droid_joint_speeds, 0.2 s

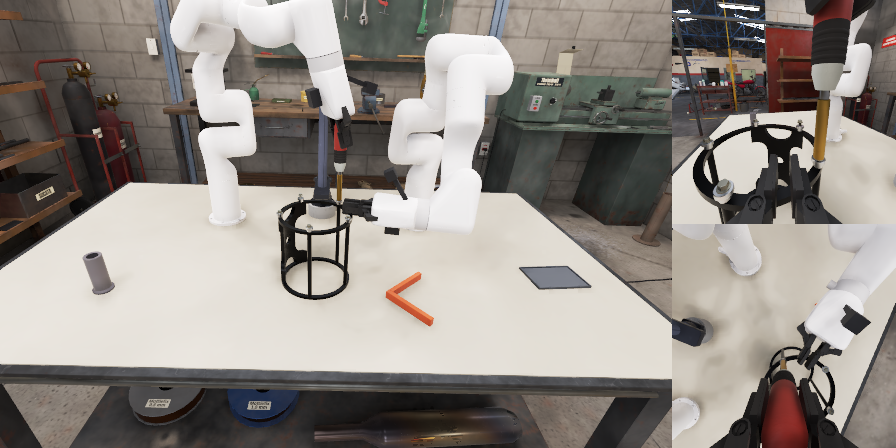R joints 22 -9 24 106 17 76 111, 328 56 367, -8 24 -97, 92 38 2, 31. L joints -8 12 6 142 79 94 -154, 379 90 204, -18 -98 1, -98 18 -1, 12. Camera 1145 40 559, -89 1 -46, 0 100 3

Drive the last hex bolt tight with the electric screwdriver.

[0.00, 0.03, 0.00, -0.13, -0.02, 0.10, 0.03, 1.00, 0.00, 0.00, 0.00, 0.00, 0.00, 0.00, 0.00, 0.86]
